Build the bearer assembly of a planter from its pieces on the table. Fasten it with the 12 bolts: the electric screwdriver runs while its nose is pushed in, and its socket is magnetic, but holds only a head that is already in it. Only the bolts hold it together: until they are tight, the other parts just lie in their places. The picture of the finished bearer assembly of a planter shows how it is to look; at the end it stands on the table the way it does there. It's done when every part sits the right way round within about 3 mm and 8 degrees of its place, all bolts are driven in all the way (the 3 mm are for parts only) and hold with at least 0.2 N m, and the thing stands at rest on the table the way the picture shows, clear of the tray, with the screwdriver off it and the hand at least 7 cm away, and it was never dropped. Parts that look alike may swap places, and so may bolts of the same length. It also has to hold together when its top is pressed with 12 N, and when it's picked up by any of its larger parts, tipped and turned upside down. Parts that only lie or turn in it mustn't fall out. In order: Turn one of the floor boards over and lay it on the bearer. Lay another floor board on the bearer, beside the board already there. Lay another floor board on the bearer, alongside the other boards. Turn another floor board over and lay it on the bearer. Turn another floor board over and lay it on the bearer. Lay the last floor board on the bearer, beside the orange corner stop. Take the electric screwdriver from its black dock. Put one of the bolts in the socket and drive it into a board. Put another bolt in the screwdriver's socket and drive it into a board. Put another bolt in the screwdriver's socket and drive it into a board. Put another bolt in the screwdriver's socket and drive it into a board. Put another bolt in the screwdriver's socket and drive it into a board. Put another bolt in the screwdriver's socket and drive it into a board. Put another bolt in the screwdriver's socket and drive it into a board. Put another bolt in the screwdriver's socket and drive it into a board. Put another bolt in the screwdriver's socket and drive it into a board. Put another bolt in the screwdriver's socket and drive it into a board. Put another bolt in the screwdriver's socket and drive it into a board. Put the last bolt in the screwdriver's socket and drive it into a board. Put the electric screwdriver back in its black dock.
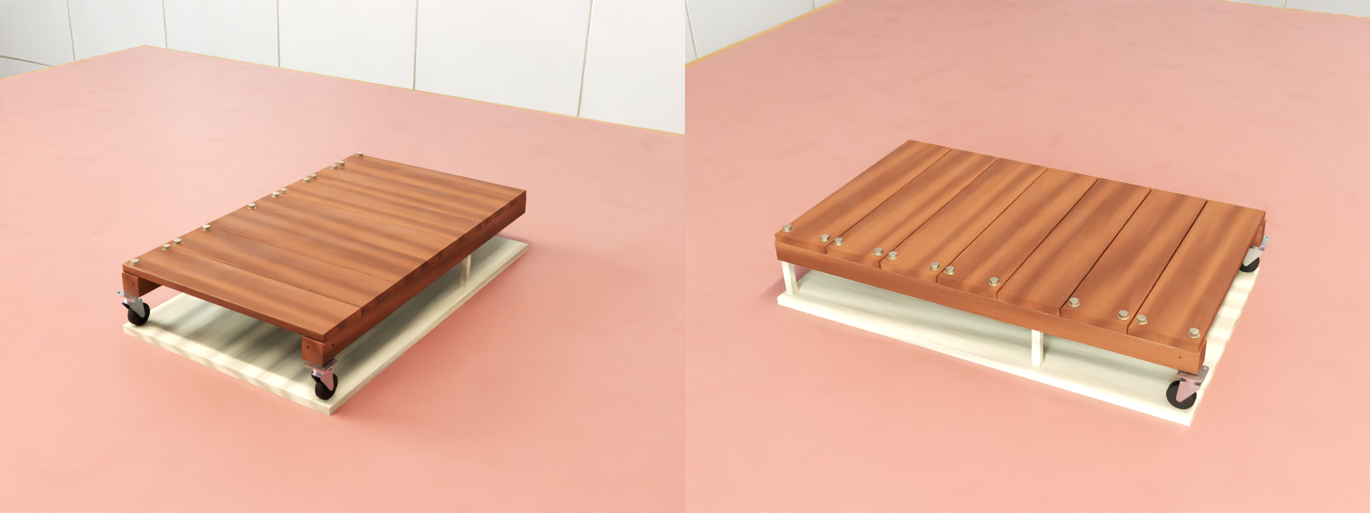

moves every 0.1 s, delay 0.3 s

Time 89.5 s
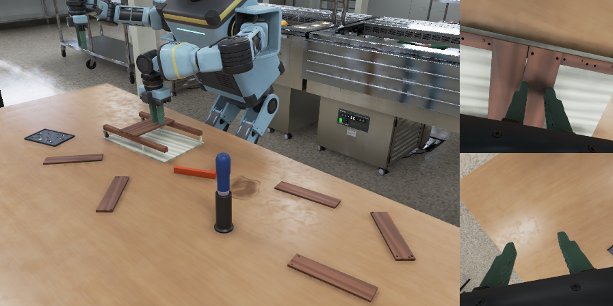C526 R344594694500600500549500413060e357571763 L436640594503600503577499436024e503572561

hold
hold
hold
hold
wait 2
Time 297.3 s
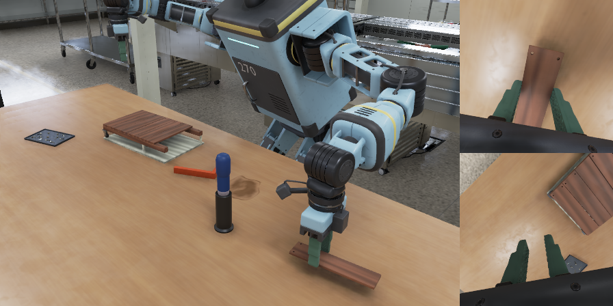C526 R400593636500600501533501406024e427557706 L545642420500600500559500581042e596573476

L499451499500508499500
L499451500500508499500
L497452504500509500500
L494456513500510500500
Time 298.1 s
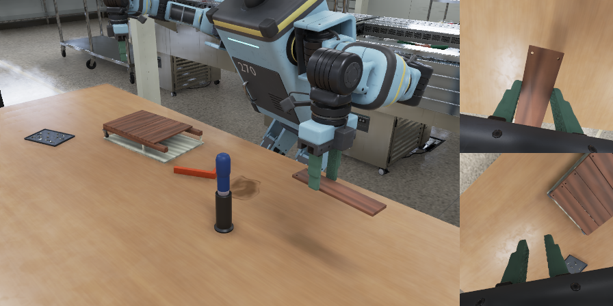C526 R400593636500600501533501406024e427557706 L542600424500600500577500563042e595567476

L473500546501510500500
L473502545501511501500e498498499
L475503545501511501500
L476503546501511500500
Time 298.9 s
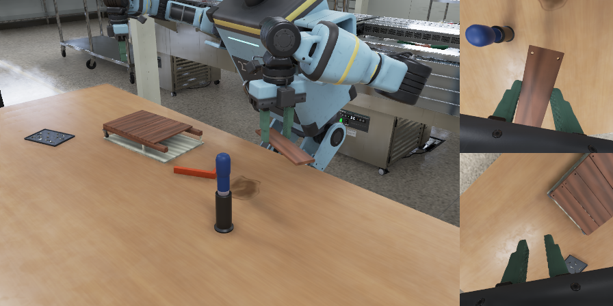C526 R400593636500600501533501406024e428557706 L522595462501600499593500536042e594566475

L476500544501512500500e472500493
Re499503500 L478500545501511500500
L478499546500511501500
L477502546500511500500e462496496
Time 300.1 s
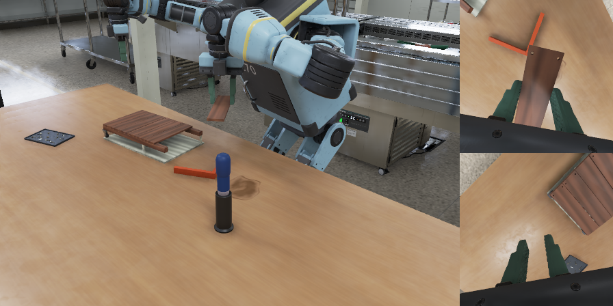C526 R400593636500600501533501406024e427557706 L493595521500600499599500484042e551560472

L476499543500510501500e455493522
L477499545500510500500
L477498547500510500500
L477502545501510500500
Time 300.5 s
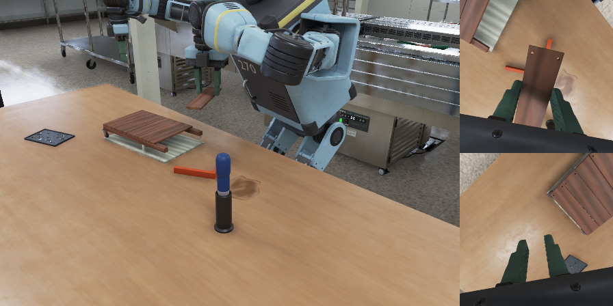C526 R400594636500600501533501406024e427556706 L482595540501600499595499469042e530555479

L477504541501509501500
L479511539501509501500e469501530
Re500502500 L483520535500508501500
L487531526500508500500
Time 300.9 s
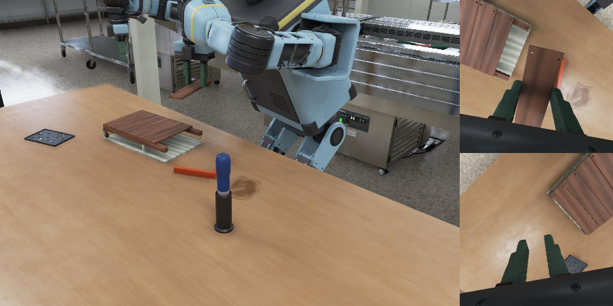C526 R400593636500600501533501406024e427557706 L472595560501600499589499455042e510553492

L490539516500508501500
L496544508501507500500
L500537504501505500500
L501526502500503500500
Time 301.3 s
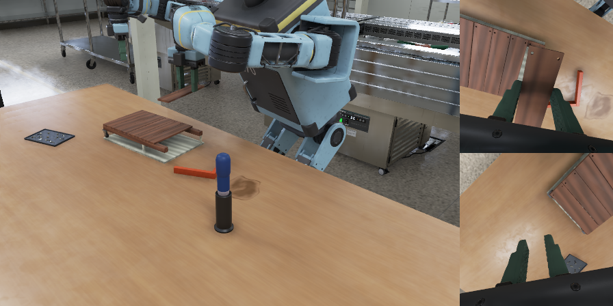C526 R400593637500600501533501406024e427557706 L465606574501600499583499444042e499555504

L501515501500502501500
L500507501
L500502500500500500500
hold
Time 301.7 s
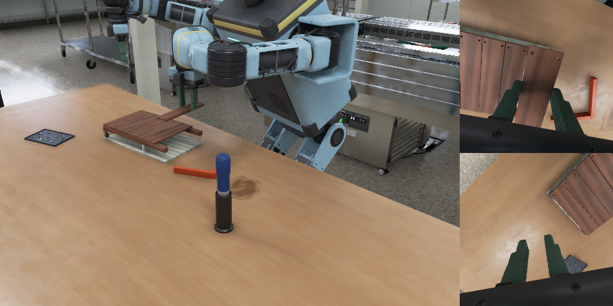C526 R400593636500600501533501406024e427557706 L465620575501600500579499438042e497565506

hold
hold
hold
hold
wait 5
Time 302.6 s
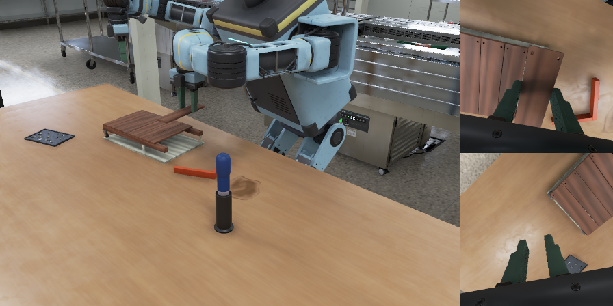C526 R400593636500600501533501406024e427557706 L465621576500600500578500438042e497566506

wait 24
L500502500
L499508499
L498516498499500501500
L495524497498501501500
L493529496498501502500
L495525496
L497517496499500501500
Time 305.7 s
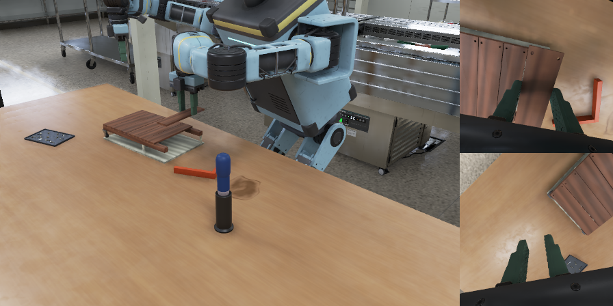C526 R400593636500600501533501406024e427557706 L464624575500600499578500438042e497568506

L498512497
L499508499
L499506499
L500505500
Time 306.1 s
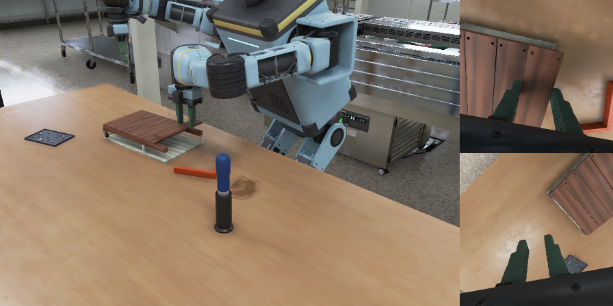C526 R400593636500600501533501406024e427557706 L462635573498600497578500437042e497573506

L500504500
L500502500
L500501500
hold
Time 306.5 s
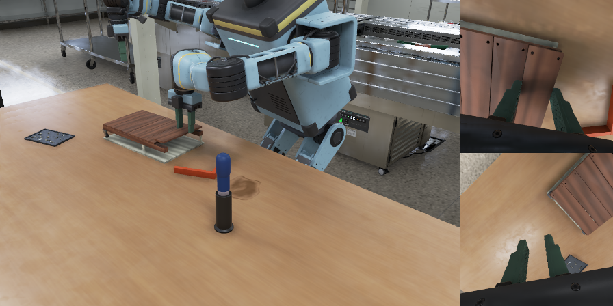C526 R400593636500600501533501406024e427557706 L462638573498600497578500437042e497575506

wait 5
L500501499
hold
L500502499
hold
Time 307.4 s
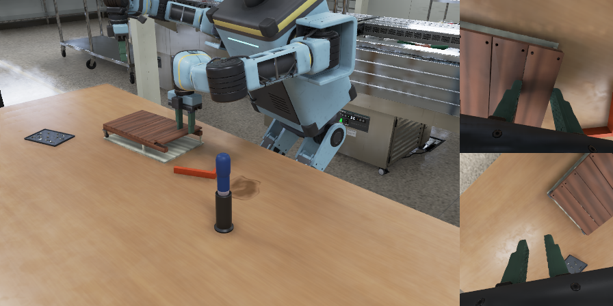C526 R400593636500600501533501406024e427557706 L462639573498600497578500437042e497575506

L500502500
L500502500
hold
L500501500
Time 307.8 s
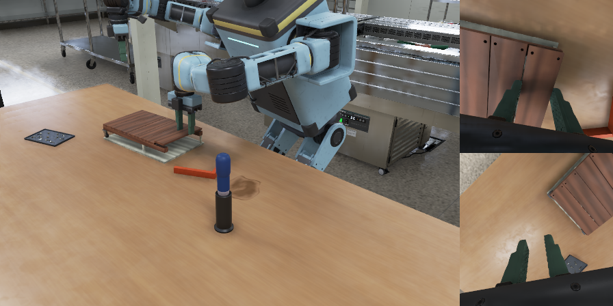C526 R400593636500600501533501406024e427557706 L462639573498600497578500437042e497575506

L500502500
hold
L500500500
hold
hold
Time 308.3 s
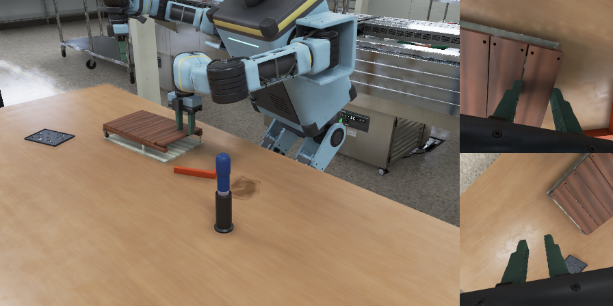C526 R400593636500600501533501406024e427557706 L462640573498600497578500437042e497576506

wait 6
L500500500500500500514
L500500500500500500508
hold
hold
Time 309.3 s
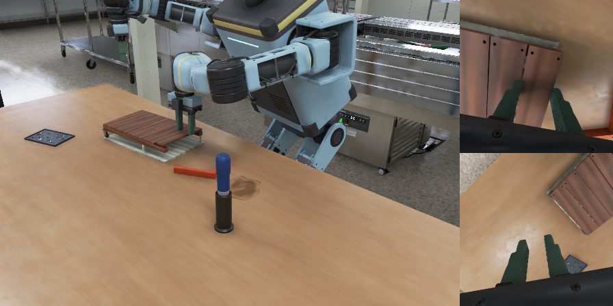C526 R400593636500600501533501406024e427557706 L462640573498600497578500437042e497576506

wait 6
L500499500
L500497500
L499497500500500500474
L499498499
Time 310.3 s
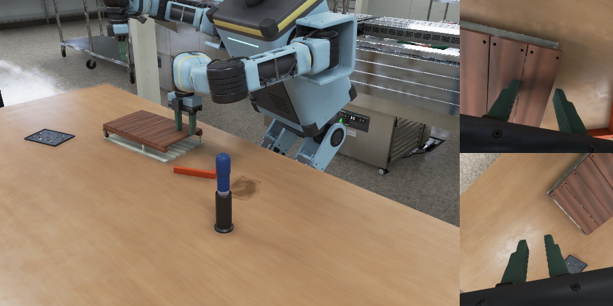C526 R400593636500600501533501406024e427557706 L462640573498600497578500437050e497576506

hold
L500499500
hold
L500501500
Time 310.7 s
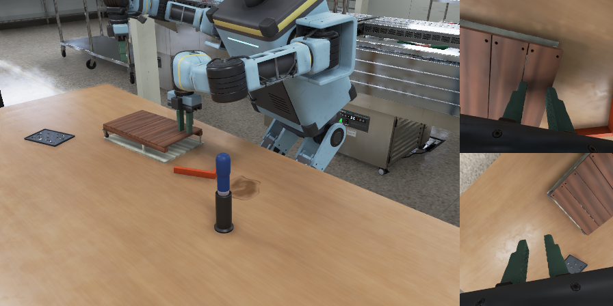C526 R400593636500600501533501406024e427557706 L461639572498600497578500437024e497575506

L500503500
L500504500
L500503500
L500502499
L500502499
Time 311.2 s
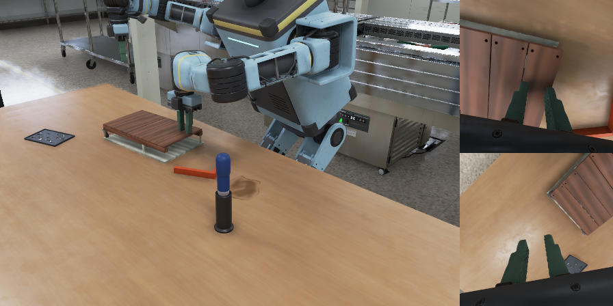C526 R400593636500600501533501406024e427557706 L461639573498600497578500437024e497575506

L500503500
hold
L500500500
hold
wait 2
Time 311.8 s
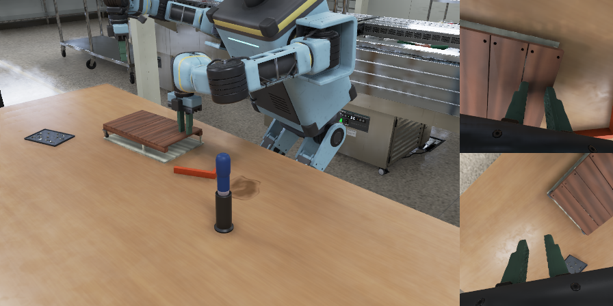C526 R400593636500600501533501406024e427557706 L461640573498600497578500437024e497576506

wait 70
L500496499
L500488499
L502476495500497500530
L506465488500491500500
L509461478500485500500
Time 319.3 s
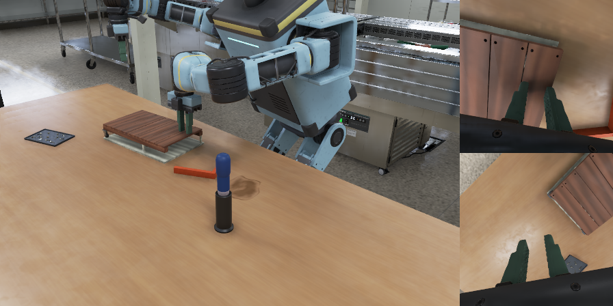C526 R400593636500600501533501406024e427557706 L461638572498600497578500437024e497575506

L511464469500482499500
L511469465500479499500
L510473464500477500500
L510475465500477500500
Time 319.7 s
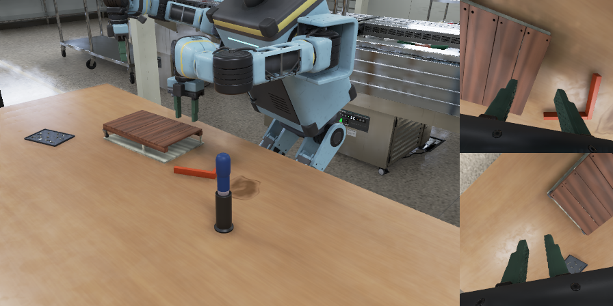C526 R400593636500600501533501406024e427557706 L464624565498600497587500451054e501568501

L510475465501476499500
L510474467501476499500
L511474468500475500500e528483483
L511475468499475500500
